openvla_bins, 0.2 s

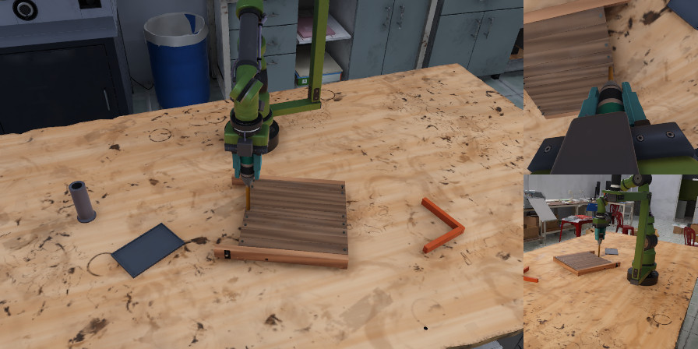R -34 -7 1108, -1 77 64, -99 -7 7, 35. Camera 857, 0 -77 -64

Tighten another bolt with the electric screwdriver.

128 128 129 128 128 128 2
